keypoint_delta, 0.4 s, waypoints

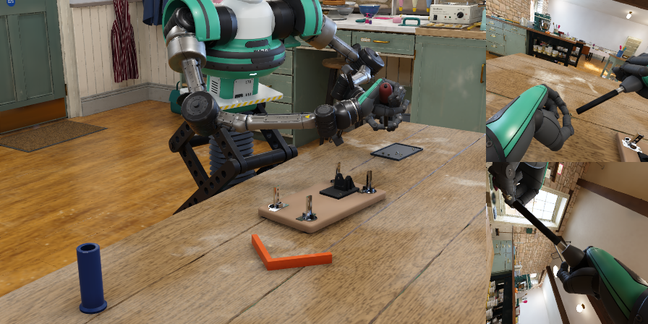R 415 369 1594, 96 11 -28, 28 -63 72, 0, tips 35 64 103, 20 37 69, 5 36 69, -9 31 66, -21 29 65. L 387 476 1734, -1 58 -82, -98 16 13, 0, tips 18 -40 105, 19 -54 107, 7 -44 67, -10 -42 59, -21 -40 54. Base. Camera 594, 0 31 95, 100 1 0

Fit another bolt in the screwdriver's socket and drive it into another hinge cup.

R500499500500501500500501500t499501499i501506488m499507489r498509484l499510483 L486500499526492493527496501t500497499i500503499m500500498r500499498l500499499 B500500500
